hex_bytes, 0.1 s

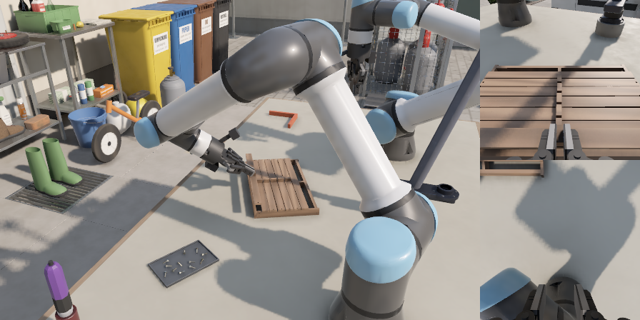R 382 431 1331, 1 100 0, -8 0 100, 30. L 11 616 1101, 82 57 6, 7 0 -100, 7. Camera 1454, -1 47 88, 100 2 0

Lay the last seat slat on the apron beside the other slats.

801800800800800800A607E37F681C800800800FFF
